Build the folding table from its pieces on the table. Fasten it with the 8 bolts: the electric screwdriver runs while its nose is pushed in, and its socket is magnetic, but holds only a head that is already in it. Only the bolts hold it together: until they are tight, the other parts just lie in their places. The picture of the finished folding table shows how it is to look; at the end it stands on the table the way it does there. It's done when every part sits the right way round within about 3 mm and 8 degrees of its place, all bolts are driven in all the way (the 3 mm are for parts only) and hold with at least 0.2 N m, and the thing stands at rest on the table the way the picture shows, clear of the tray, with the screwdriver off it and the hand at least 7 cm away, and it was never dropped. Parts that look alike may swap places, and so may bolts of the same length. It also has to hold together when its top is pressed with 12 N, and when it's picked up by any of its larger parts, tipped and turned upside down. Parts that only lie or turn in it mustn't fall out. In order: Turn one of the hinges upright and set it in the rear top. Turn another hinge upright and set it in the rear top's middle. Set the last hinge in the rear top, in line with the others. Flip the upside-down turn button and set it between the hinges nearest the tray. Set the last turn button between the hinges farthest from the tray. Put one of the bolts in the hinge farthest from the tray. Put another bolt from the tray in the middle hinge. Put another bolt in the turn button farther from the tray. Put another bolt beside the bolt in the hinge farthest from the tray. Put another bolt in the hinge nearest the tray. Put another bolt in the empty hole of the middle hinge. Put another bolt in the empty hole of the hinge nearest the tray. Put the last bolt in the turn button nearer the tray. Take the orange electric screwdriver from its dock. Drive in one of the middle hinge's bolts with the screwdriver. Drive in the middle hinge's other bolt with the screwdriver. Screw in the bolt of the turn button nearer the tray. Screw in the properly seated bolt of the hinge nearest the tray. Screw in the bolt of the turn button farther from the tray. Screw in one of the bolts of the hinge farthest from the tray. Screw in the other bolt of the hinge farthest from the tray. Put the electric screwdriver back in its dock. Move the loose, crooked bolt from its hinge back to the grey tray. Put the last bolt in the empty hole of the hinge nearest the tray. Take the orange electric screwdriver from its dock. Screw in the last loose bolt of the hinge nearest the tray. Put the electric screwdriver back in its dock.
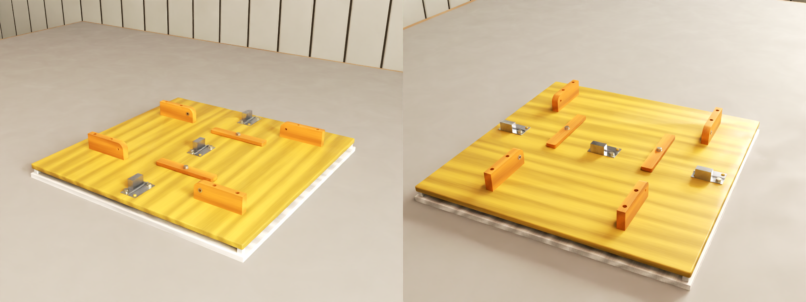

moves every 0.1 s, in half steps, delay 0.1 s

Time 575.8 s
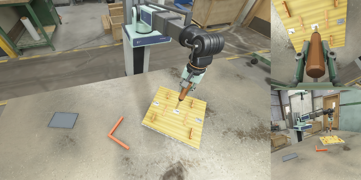C551 R562614335500600498418501557027e556561358

R560534461
R537528476
R518518488
hold
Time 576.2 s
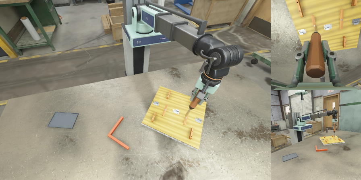C551 R571619328500600498418501557027e563565353

hold
R500500500
hold
hold
hold
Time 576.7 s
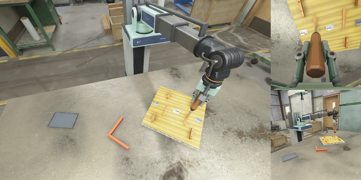C551 R572620328500600497418502557027e563565353

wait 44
R500500500
R500506500
R500510500
R498512501
R498510501
R500508500
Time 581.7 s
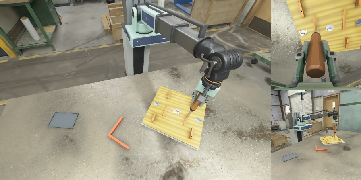C551 R572622328500600498418502557027e563567353

hold
R501504497
R501502497
R501500497
